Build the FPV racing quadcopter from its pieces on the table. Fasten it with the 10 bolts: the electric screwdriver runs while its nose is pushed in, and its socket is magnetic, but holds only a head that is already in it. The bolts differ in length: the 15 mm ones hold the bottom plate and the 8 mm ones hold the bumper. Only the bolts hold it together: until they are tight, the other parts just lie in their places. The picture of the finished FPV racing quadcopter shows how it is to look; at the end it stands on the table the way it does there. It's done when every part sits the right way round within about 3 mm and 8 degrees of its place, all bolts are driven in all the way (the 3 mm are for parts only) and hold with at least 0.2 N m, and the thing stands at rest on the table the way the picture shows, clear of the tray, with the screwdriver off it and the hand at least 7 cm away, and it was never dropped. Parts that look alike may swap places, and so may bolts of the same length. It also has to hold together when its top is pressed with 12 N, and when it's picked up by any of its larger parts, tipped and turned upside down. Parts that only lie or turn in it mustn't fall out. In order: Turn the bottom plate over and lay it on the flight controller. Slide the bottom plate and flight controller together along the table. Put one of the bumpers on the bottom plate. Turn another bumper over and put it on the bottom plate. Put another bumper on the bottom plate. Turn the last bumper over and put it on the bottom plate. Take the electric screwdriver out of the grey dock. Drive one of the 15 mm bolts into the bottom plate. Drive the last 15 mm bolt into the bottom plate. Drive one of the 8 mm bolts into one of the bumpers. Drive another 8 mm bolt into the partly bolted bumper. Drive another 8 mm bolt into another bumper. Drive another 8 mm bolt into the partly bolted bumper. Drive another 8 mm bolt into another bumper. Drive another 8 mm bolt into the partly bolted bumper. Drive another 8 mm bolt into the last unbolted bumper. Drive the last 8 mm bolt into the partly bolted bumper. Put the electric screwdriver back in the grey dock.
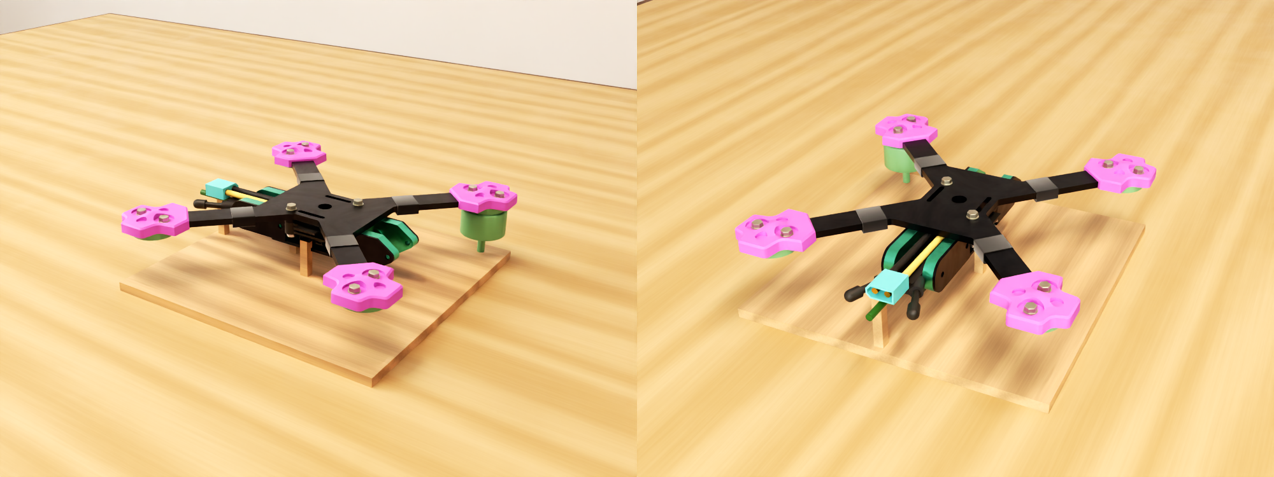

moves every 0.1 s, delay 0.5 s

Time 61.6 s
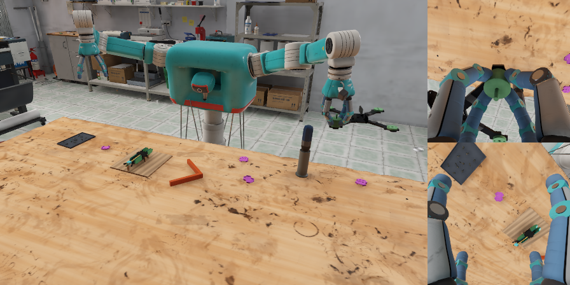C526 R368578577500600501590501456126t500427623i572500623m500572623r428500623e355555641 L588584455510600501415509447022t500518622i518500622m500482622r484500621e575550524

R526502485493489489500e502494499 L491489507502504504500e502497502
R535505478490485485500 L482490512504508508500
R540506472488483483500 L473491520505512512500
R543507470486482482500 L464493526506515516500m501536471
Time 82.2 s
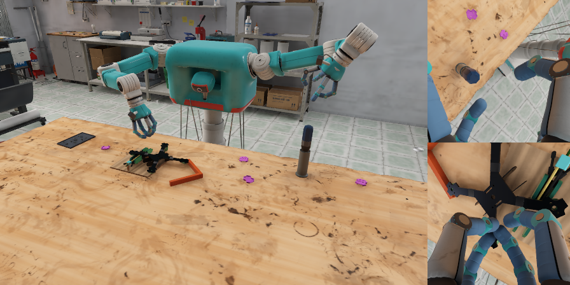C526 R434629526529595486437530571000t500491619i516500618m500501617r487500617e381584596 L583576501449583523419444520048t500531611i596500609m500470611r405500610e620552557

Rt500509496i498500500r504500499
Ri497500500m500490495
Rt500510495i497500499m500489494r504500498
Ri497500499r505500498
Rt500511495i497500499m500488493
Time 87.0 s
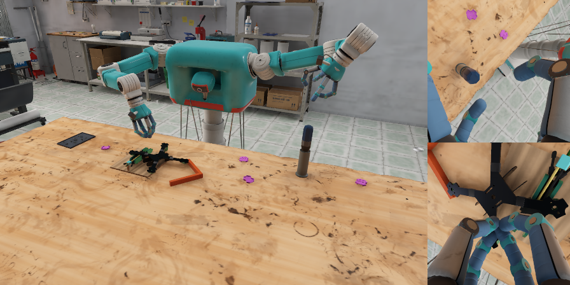C526 R434629526529595486437530571000t500493623i510500618m500500621r491500619e381584596 L583576501449583523419444520048t500531612i596500608m500469611r405500609e620552557

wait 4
R502499500500500501500t500509495i499500500m500489494r503500499
R505500499501500504500t500484504i520500508m500517506r481500507
R509503498503501508500t500453504i547500508m500554506r453500507
R514506496505502513500t500442500i557500503m500567501r445500503
R519509494506502517500t500455497m500556497r455500498
R520510493507502519500t500476495
R518511494506503518500
R515511495505502515500t500496498
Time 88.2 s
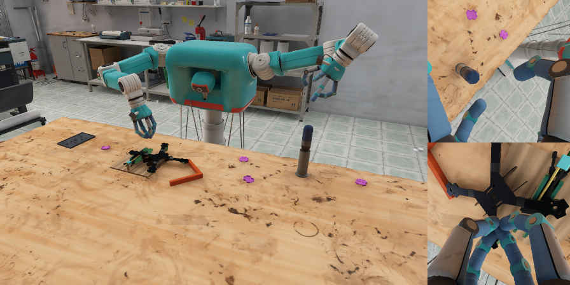C526 R434630526527595487436528571000t500491624i513500620m500501622r488500620e382583595 L583575501449583523419444520048t500531612i596500608m500469611r405500609e620552557

R510511497504501511500
R504511499502501506500
R500511500
R498511500
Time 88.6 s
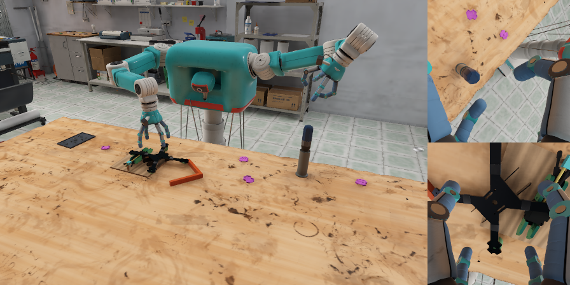C526 R442635523501600496434503575121t500433624i567500624m500567624r433500624e401579583 L583576501449583523419444520048t500531612i596500608m500469611r405500609e620552557

R498509501
R499505501
R500502500
hold
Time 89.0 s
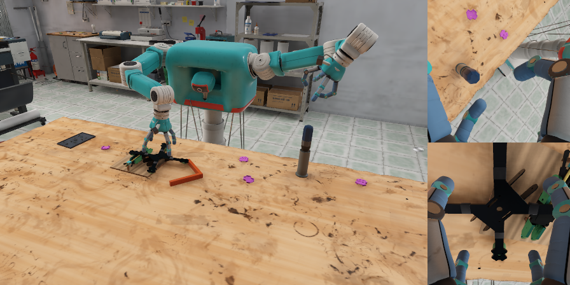C526 R445640522487599501436491577126t500430623i569500623m500570624r431500623e410580580 L583576501449583523419444520048t500531612i596500608m500469611r405500609e620552557

hold
hold
hold
hold
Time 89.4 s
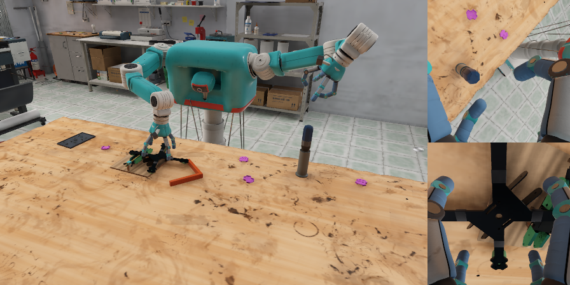C526 R444644522487599501436491577126t500430623i569500623m500570624r431500623e410582581 L583576501449583523419444520048t500531612i596500608m500469611r405500609e620552557

hold
hold
hold
hold
hold
R500498501
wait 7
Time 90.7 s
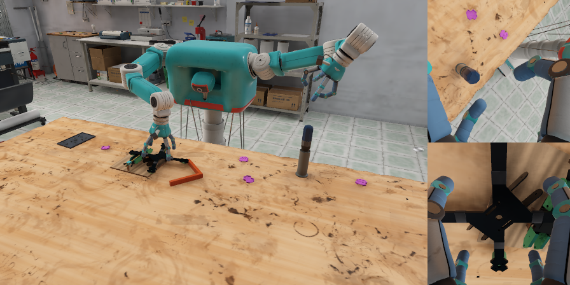C526 R444644522487599501436491577126t500430623i569500623m500570624r431500623e410582581 L583576501449583523419444520048t500531612i596500608m500469611r405500609e620552557

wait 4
R500499501t500509500i492500500m500493500r507500500
R500502501500500501500t500513500i488500500m500489500r512500500
R499505501t500512500i488500500m500489500r511500500
R500507502501500501500t500508500i495500500m500490500r509500500
R499508502t500505500i495500500m500497499r504500500
R499508501m500497500r504500500
R500506501t500495500i496500500m500498500r503500500
R500503501t500500501i489500500m500489500r511500500
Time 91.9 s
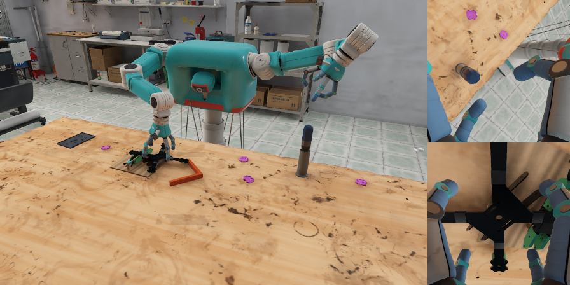C526 R444645522487599501436491577112t500438623i563500623m500564624r437500624e410582581 L583576501449583523419444520048t500531612i596500608m500469611r405500609e620552557

R500501501t500508500i481500499m500481499r518500499
Rt500515500i479500498m500478498r521500498
Rt500500499i507500500m500507500r493500500
Ri514500500r486500500
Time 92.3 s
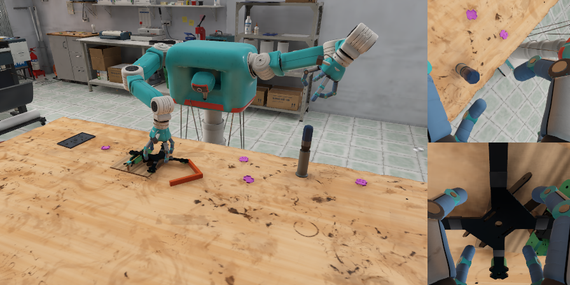C526 R443649522486599502437489577096t500446623i555500623m500556623r445500623e411584581 L583576501449583523419444520048t500531612i596500608m500469611r405500609e620552557

Ri516500500r484500500
Rt500497500i507500500r493500500
Ri502500500r498500500
Ri499500500r501500500
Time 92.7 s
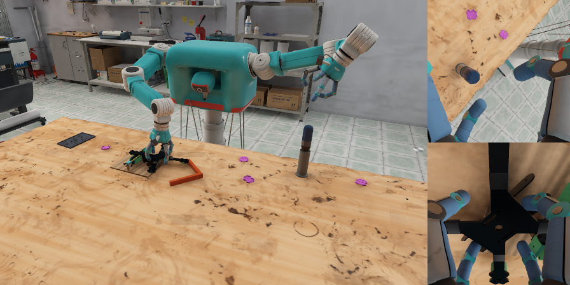C526 R443651523486599502436489576070t500454624i541500623m500537623r459500623e411585581 L583576501449583523419444520048t500531612i596500608m500469611r405500609e620552557

hold
Rt500506500i495500500m500496500r504500500
Rt500505500i495500500r504500500
Ri495500500m500496500r505500500
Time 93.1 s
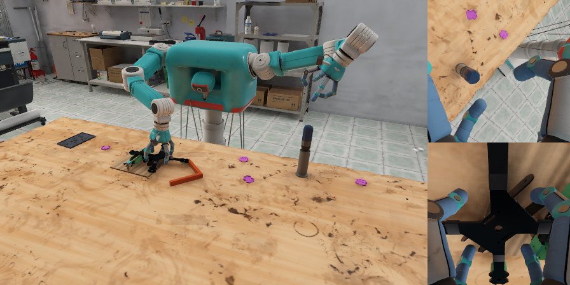C526 R443651523486599502436489576094t500446623i555500623m500554623r445500623e411585581 L583576501449583523419444520048t500531612i596500608m500469611r405500609e620552557

Ri495500500m500496500r505500500
Rt500501500i495500500m500496500r505500500
Ri495500500m500496500r505500500
Rt500502500i495500500m500496500r505500500
Rt500503500i495500500m500495500r505500500
Rt500504500i495500500m500495500r505500500
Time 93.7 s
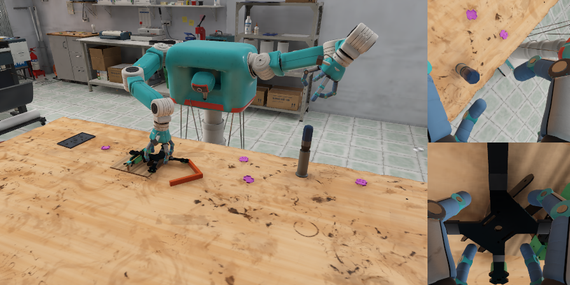C526 R443651523486599502436489576085t500451623i550500623m500550623r450500623e411585581 L583576501449583523419444520048t500531612i596500608m500469611r405500609e620552557

Rt500505500i495500500m500495500r505500500
Rt500505500i495500500m500495500r505500500
Rt500505500i501500500m500495500r501500500
Rt500505500i501500500m500495500
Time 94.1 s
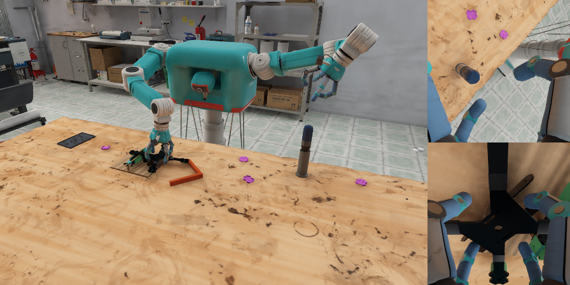C526 R443651523486599502436489576080t500452623i544500623m500546623r455500623e411585581 L583576501449583523419444520048t500531612i596500608m500469611r405500609e620552557

Rt500505500m500495500
Rt500505500m500494500
Rt500505500m500494500
Rt500505500m500494500
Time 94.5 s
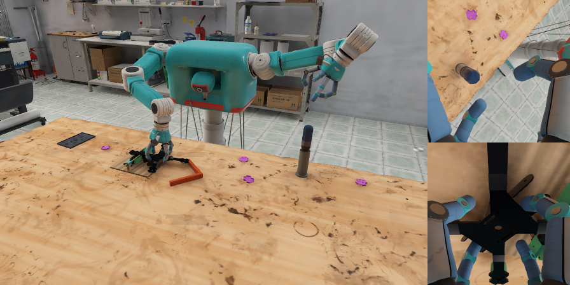C526 R443651523486599502436489576070t500457623i542500623m500541623r459500623e411585581 L583576501449583523419444520048t500531612i596500608m500469611r405500609e620552557

Rt500505500m500494500
Rt500505500m500494500
Rt500505500m500494500
Rt500505500m500494500
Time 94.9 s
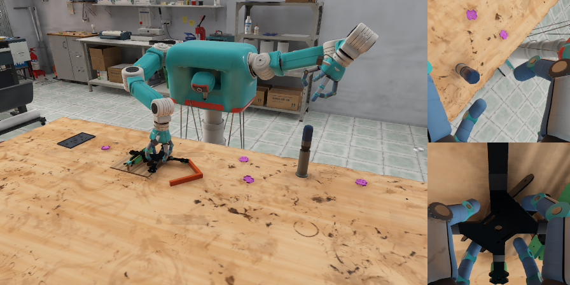C526 R443651523486599502436489576059t500463623i543500623m500535624r458500623e411585581 L583576501449583523419444520048t500531612i596500608m500469611r405500609e620552557

Rt500505500m500494500
Rt500505500m500499500
Rt500503499i494500499m500493497r506500499
Rt500508497i487500498m500486494r514500498
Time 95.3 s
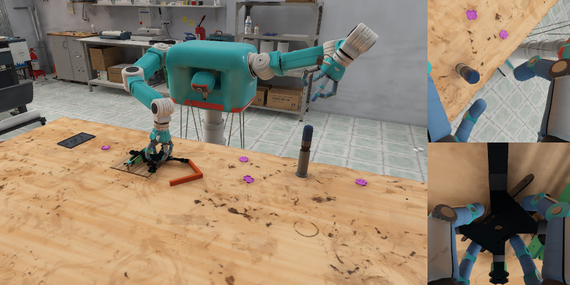C526 R443651523486599502436489576046t500469623i543500623m500528624r458500623e411585581 L583576501449583523419444520048t500531612i596500608m500469611r405500609e620552557

Rt500512494i480500496m500479490r521500495
Rt500513494
hold
Rt500512495
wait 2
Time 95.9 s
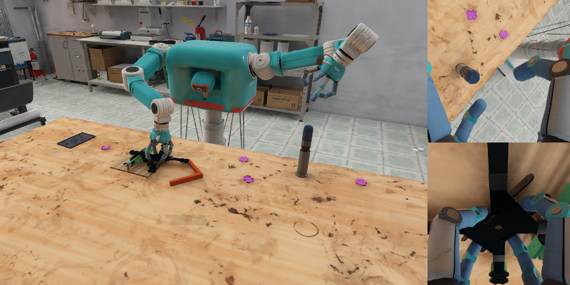C526 R443651523486599502436489576036t500475623i541500623m500524623r461500623e411585581 L583576501449583523419444520048t500531612i596500608m500469611r405500609e620552557

hold
hold
Rm500481492
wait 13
Rm499481492
Rm499481492
Rm499481492
Rm499481492
Rm499481492
Rm499481492
Rm499481492
Rm499481492
Rm499481492r519501495
Rm499481492r519501495
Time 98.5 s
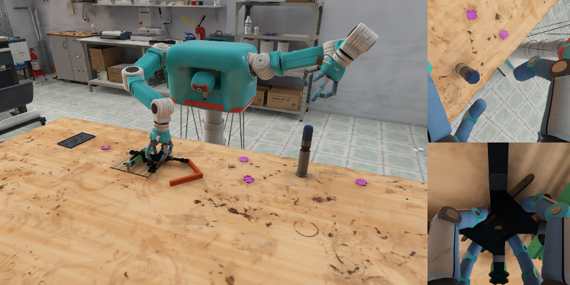C526 R443651523486599502436489576036t500475623i541500623m500524623r461500623e411585581 L583576501449583523419444520048t500531612i596500608m500469611r405500609e620552557

Rm499481492r519501495
Rm499481492r519501495
Ri481501496m499481492r519501495
R500497500i481501496m499481492r519501495 L501499501501498499500
R500494500i481501496m499481492r519501495 L505501500502495497500
R499488501500499500500i481501496m499481492r519501495 L511503499504490494500
R497479502500497499500i481501496m499481492 L519503497507483490500
R493473504500494498500t500511496i482501495m499482492r516501496 L526501496509477487500
R482474506501488496500t500506499i490500498m500489496r509500498 L529499495509473486500
R474478508501482494500t500505499m500493498 L529496495509472486500
R470485510501481494500t500505500i493500499m500494499r508500499 L527495496508474487500
R471492510500481494500t500505499i493500498m500495498r508500498 L525495496506477489500
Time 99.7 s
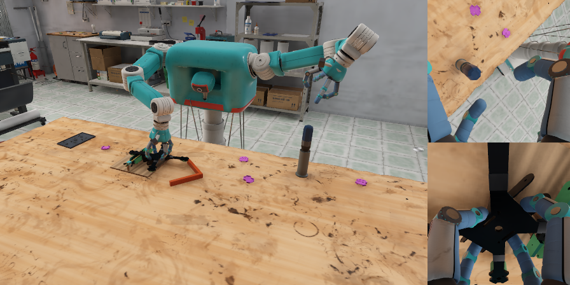C526 R443649522486599502436489576031t500477622i538500623m500521623r464500622e410584581 L585577501451584522416448512048t500531612i596500608m500469611r405500609e621552558

R476496509500483495500t500504500m500494498r508500498 L526495495505476488500e498495499
R481496508500487496500t500504499i493500498m500493497r509500497 L528494495505473487500e497491499
R488498505500492498500t500504499i495500499m500493498 L531497495505470487500
R501498500500500500500t500505498m500493497r506500498 L499499501500501501500
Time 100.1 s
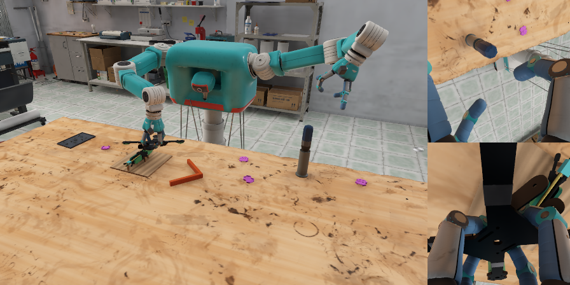C526 R436639525491600501423493564002t500489618i522500619m500504616r478500619e400579584 L597577498460590517410466472048t500530611i596500608m500469611r405500609e620552558

R506498499500503501500i496500499m500492496r506500498
Rt500505498
hold
hold
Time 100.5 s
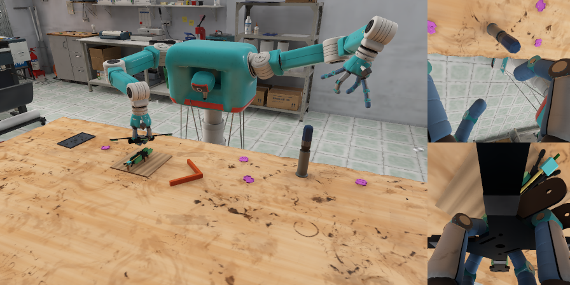C526 R425637528499600500409500542000t500492619i516500618m500502617r483500618e387579591 L611576495473595512427487433048t500530611i596500608m500469611r405500609e619550557

hold
Rt500505497
R501496501
R501494500
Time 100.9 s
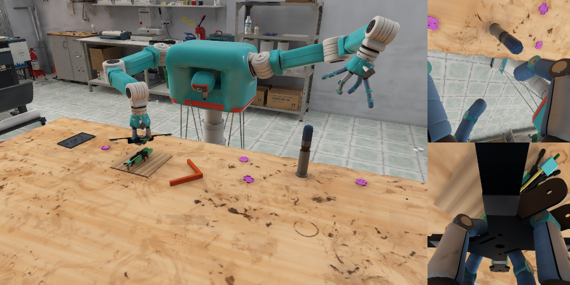C526 R426638528499600500410499543000t500492619i515500618m500502618r483500619e388579590 L609576496471595513423485438048t500530611i596500608m500469611r405500609e619550557

R500493500500499500500t500501500i500500502m500497499r503500501
R497493500500498499500t500478509i520500509m500522510r483500508
R496494500500498499500t500449508i541500509m500552510r461500508
R496496500501498499500t500440502i553500502m500564505r448500501
R498498500i544500496m500557495r452500494
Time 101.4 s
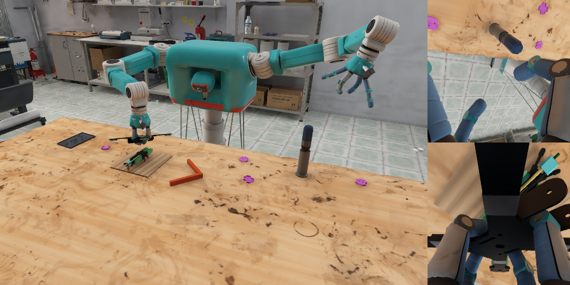C526 R426637528499600500410499543000t500493620i515500618m500502618r483500619e388579590 L609576496471595513423484438048t500530611i596500608m500469611r405500609e619550557

R499499501t500478494m500533492r474500494
Rt500492497i510500497m500514495r491500497
Ri502500499m500503498r501500500
hold
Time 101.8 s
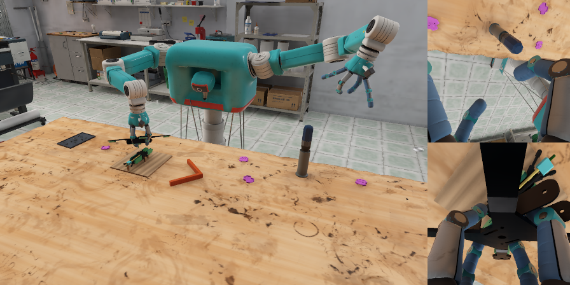C526 R425635528500600500409500541079t500450629i549500628m500542630r451500628e388578590 L609576496471595513423484438048t500530611i596500608m500469611r405500609e619550557

Ri499500500
hold
hold
hold
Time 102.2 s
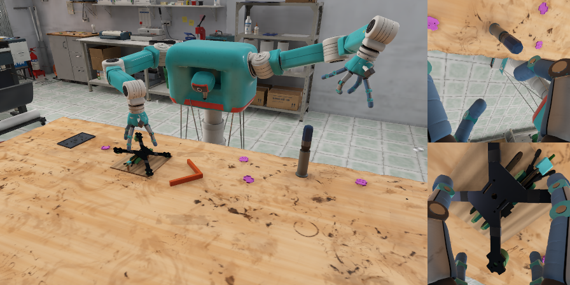C526 R424636528500600501409500540126t500428624i574500623m500573623r426500623e388578590 L609576496471595513423484438048t500530611i596500608m500469611r405500609e619550557

hold
hold
hold
hold
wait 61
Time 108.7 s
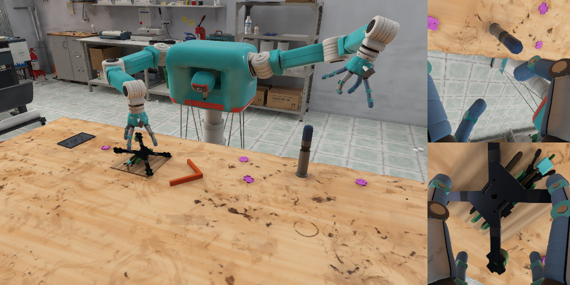C526 R424636528500600501409500540126t500427623i573500623m500572623r427500623e388578590 L609576496471595513423484438048t500530611i596500608m500469611r405500609e619550557

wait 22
R502499500500500502500
R504500498501499505500
R507502495504498511500
R511505492507497517500
R514506490508497521500
R513506490508496522500
R511505493507497520500
R508503495505498514500
R505501497503499508500
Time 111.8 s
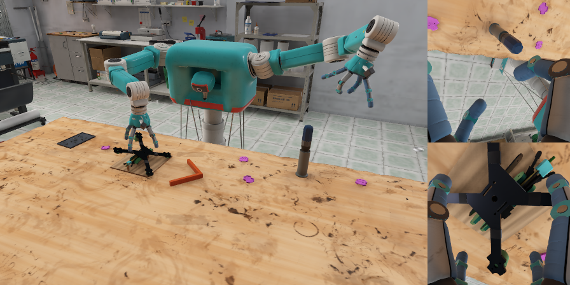C526 R426637527492600503408491539126t500427623i573500623m500572623r427500623e393577587 L608576496471595513423484438048t500530611i596500608m500469611r405500609e619550557

R502500499
hold
hold
hold
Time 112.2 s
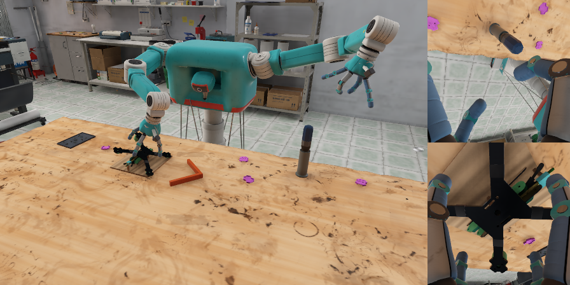C526 R430640523462592514414460532126t500427623i573500623m500572623r427500623e417577579 L609576496471595513423484438048t500530611i596500608m500469611r405500609e619550557

hold
hold
hold
hold
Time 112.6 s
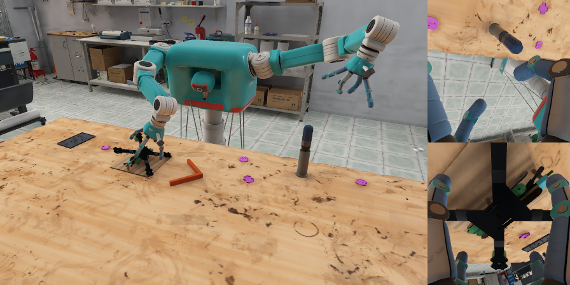C526 R431641522456588516417453530126t500427623i573500623m500572623r427500623e424579578 L609576496471595513423484438048t500530611i596500608m500469611r405500609e619550557

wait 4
Rt500504500i495500500m500495500r504500500
R498501501500499501500t500512500i487500500m500487500r512500500
R497504501r512500500
R496507502t500510500i490500500m500490500r511500500
R495508502500500501500t500506500r504500500
R495507502t500501500i498500500m500498500r501500500
R496505502t500499501i492500501m500492501r507500501
R497503502t500505501i484500500m500483500r516500500
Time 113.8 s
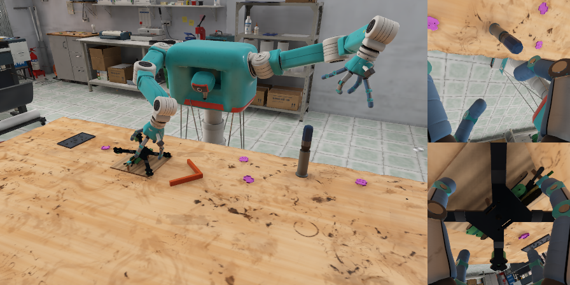C526 R431642522455588516417452529111t500437624i562500623m500562623r437500624e424579578 L609576496471595513423484438048t500530611i596500608m500469611r405500609e619550557

R498502502t500512500i477500499m500478499r524500499
Rt500514500i483500499m500483499
Rt500497499i512500500m500513500r489500500
Rt500492499i518500500r482500500
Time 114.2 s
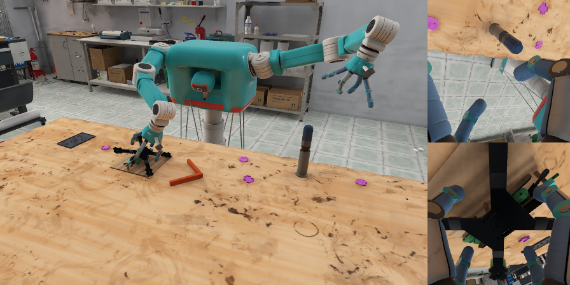C526 R429645523454587516417452529102t500441624i557500623m500557623r442500624e423581578 L609576496471595513423484438048t500530611i596500608m500469611r405500609e619550557

Ri519500499r481500499
Ri508500499r488500498
Ri501500499r497500499
Rr502500500
